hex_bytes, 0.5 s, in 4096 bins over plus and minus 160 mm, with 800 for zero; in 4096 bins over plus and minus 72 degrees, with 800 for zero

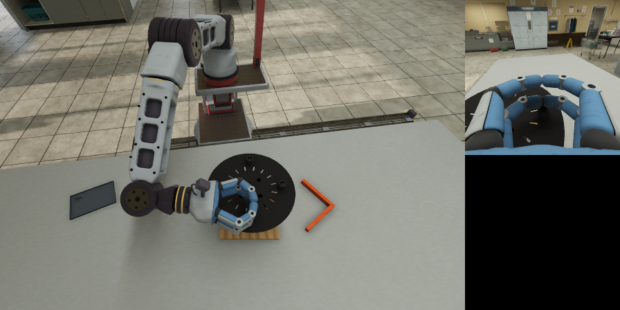R 43 449 204, 99 13 -5, -5 0 -100, 0, tips 18 -7 129, 18 7 129, -18 9 130, -18 -9 130. Base. Camera 672, -2 78 62, 100 3 0

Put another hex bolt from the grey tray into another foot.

77E802811800800800FFE800800800800800800800800800800800800800800800
